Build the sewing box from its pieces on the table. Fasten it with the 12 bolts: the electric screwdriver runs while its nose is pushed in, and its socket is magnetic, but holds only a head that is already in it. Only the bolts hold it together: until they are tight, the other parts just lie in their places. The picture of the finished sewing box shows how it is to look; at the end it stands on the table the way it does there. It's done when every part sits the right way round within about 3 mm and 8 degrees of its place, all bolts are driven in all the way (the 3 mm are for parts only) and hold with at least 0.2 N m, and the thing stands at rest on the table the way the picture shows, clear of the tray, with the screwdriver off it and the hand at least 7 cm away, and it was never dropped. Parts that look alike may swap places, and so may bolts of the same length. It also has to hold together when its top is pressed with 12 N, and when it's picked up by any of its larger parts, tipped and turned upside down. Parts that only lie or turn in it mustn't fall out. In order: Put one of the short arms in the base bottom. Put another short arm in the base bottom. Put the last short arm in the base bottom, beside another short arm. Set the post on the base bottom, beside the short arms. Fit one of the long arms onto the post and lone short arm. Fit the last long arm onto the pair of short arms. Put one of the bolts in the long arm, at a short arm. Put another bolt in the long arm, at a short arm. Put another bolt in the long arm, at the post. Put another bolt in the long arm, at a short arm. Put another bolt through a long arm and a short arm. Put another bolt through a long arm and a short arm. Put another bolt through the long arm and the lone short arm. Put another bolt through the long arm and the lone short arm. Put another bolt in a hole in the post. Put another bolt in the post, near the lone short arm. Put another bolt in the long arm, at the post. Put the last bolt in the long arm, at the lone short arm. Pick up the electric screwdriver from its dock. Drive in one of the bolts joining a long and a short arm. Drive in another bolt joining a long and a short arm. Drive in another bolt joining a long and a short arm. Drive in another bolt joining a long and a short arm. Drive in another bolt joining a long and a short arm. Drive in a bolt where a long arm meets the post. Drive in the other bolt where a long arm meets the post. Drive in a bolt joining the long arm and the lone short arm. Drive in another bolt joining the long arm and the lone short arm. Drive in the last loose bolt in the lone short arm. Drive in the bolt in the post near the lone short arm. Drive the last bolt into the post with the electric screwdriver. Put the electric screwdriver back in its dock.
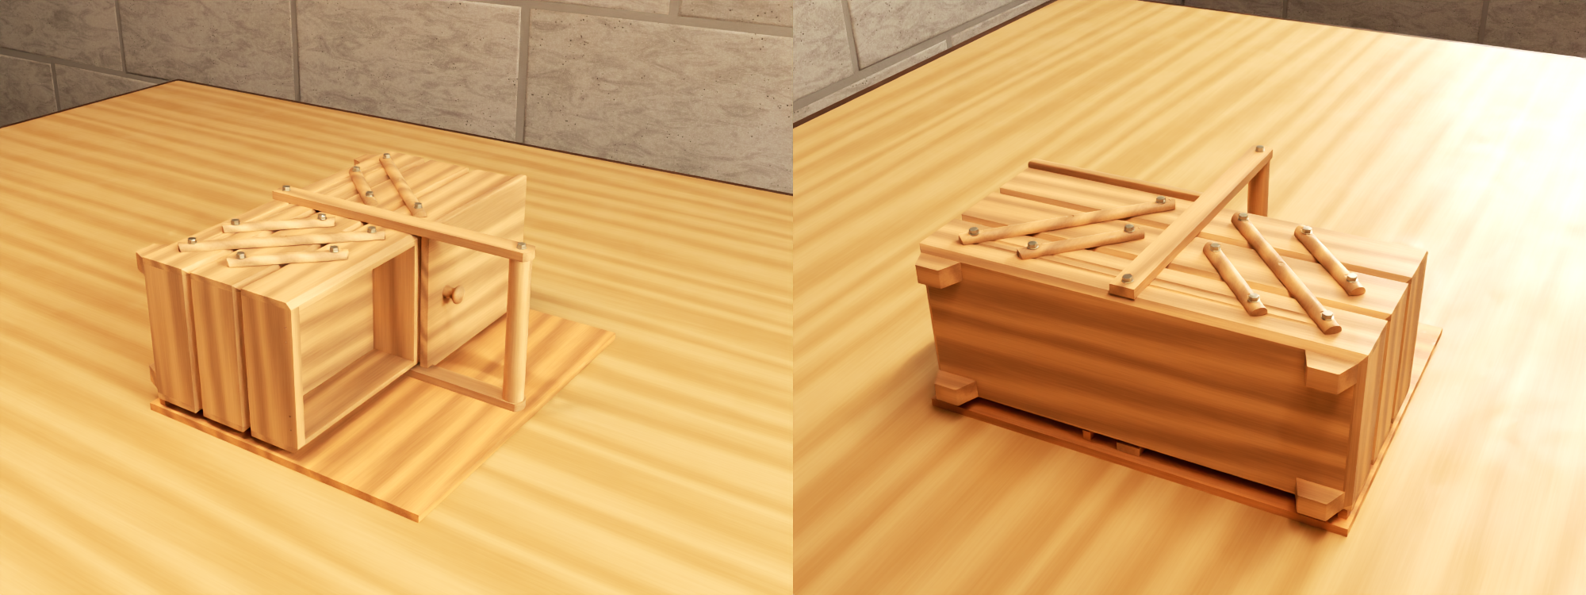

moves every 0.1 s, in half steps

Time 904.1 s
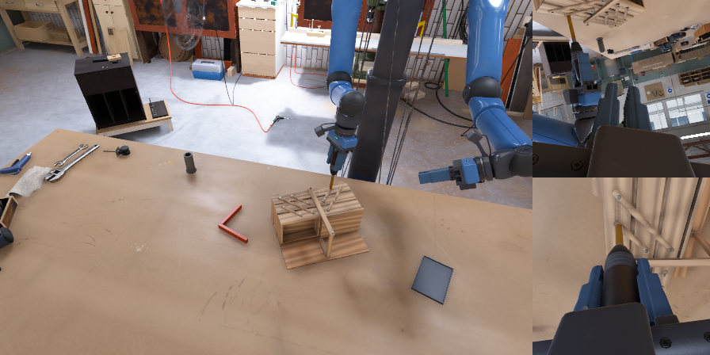C541 R556675468488599494542500409033e569636549 L605646420416547527452460422010e666615482

hold
hold
hold
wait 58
R500494500
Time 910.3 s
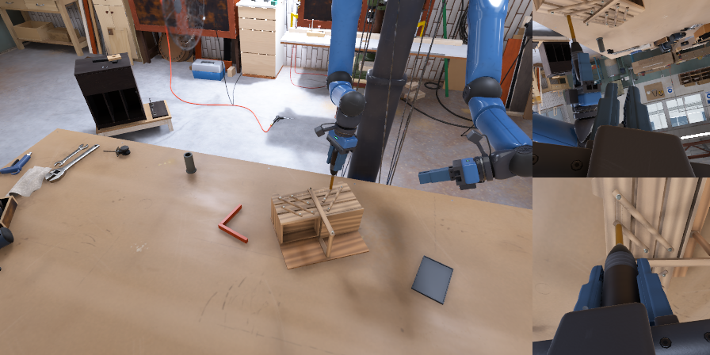C541 R556675468488599494542500409033e569636549 L605646420416547527452460422010e666615482

R499482498
R495478487
R487474473
R480478461
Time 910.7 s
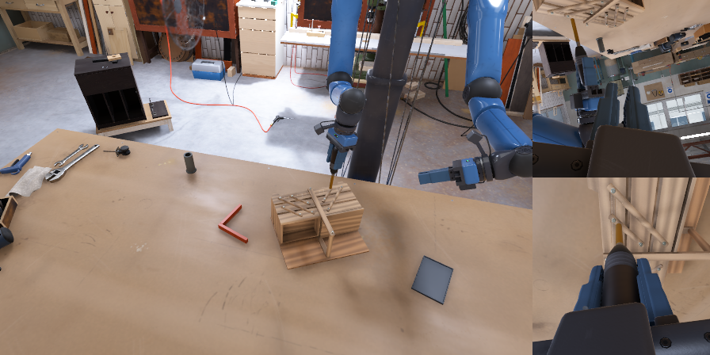C541 R555671465488599494542499409033e569635545 L605646420416547527452460422010e666615482

R474482450
R478486455
R485490469
R491494484
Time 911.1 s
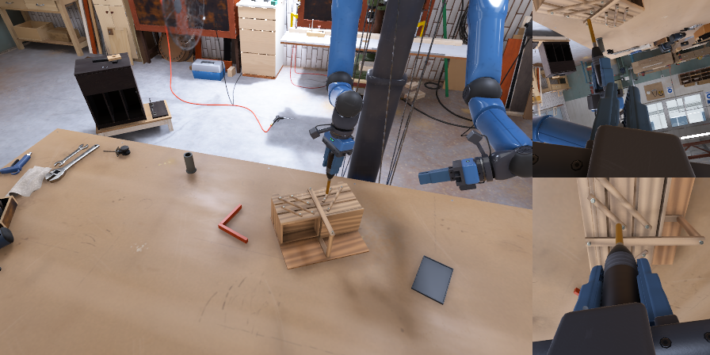C541 R550668456489599494542500409033e567631536 L605646420416547527452460422010e666615482

hold
hold
hold
hold
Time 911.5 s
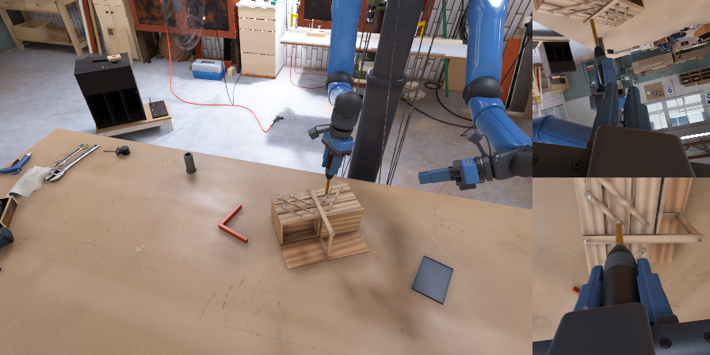C541 R550668455488599494542499409033e566631535 L605646420416547527452460422010e666615482

hold
hold
hold
hold
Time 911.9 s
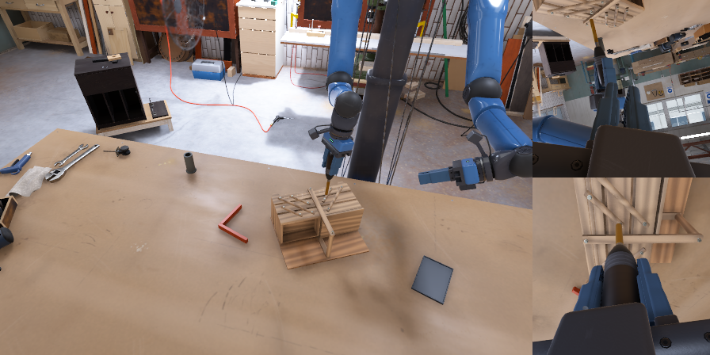C541 R550668455488599494542499409033e566631535 L605646420416547527452460422010e666615482

hold
hold
hold
hold
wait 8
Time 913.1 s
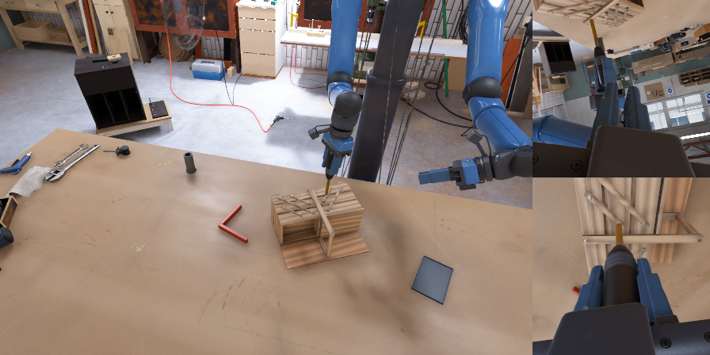C541 R550668455488599494542499409033e566631535 L605646420416547527452460422010e666615482

R502500499503500501500
R504504494504500505500
R504506490505500507500
R504508490506500509500
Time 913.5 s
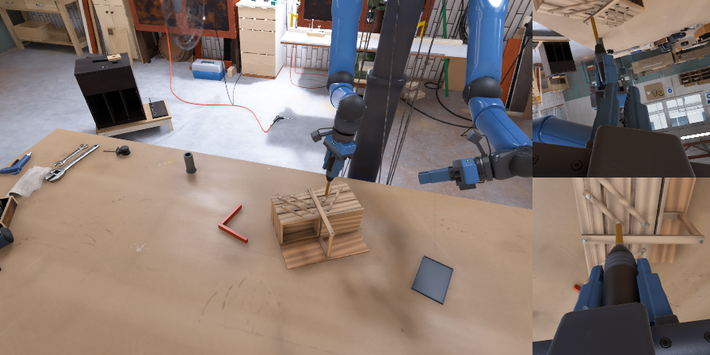C541 R551669454485599497541504409033e567630533 L605646420416547527452460422010e666615482

R505508491507500508500
R502510495
R499508498
R500506500
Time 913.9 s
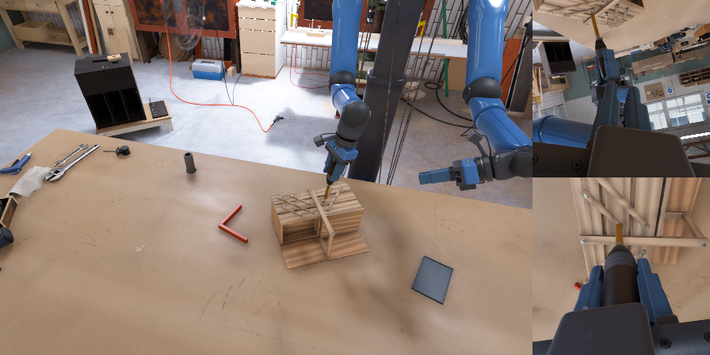C541 R551672452482598500541508409033e568629531 L605646420416547527452460422010e666615482

R501502502
hold
R499500503
R497502503
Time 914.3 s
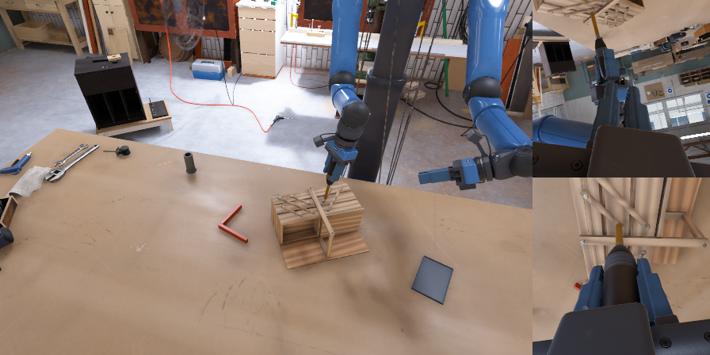C541 R551672452482598500541507409033e568629531 L605646420416547527452460422010e666615482

hold
R497506503
hold
R499508503
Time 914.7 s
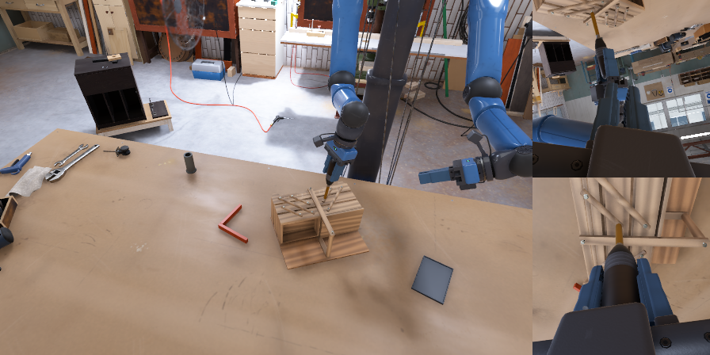C541 R551672453482598499541507409033e568629531 L605646420416547527452460422010e666615482

hold
hold
R501506502
R501506502
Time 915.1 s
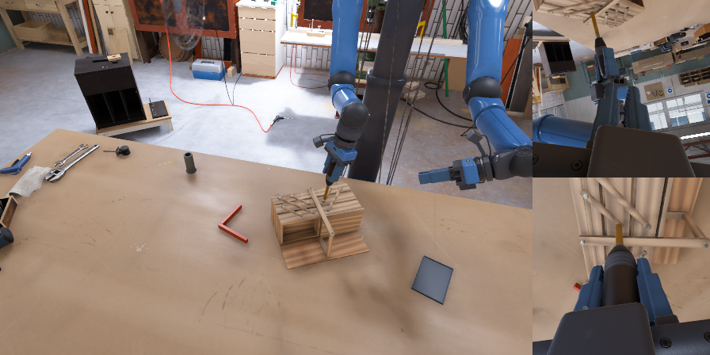C541 R551673453482598499541507409033e568629531 L605646420416547527452460422010e666615482

hold
hold
R501506502
hold
